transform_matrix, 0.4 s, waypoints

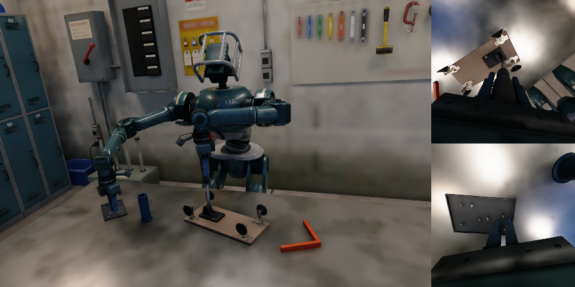R 579 -331 36, 0 1 -100, 45 89 0, 10. L 487 67 195, 1 -1 -100, -86 -51 0, 36. Base. Camera 1493 541 677, -87 -36 -32, -35 93 -10
right matrix: -0.895 0.446 -0.003 0.579 0.446 0.895 0.005 -0.331 0.006 0.003 -1.000 0.036; gripper: 0.010
left matrix: 0.506 -0.863 0.005 0.487 -0.863 -0.506 -0.008 0.067 0.010 0.000 -1.000 0.195; gripper: 0.036
base: 0.000 0.000 0.000

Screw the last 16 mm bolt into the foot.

right matrix: -0.896 0.444 0.002 0.580 0.444 0.896 0.002 -0.331 -0.001 0.003 -1.000 0.032
left matrix: 0.497 -0.868 0.004 0.486 -0.867 -0.497 -0.020 0.067 0.019 0.007 -1.000 0.197; gripper: 0.000
base: 0.000 0.001 0.000
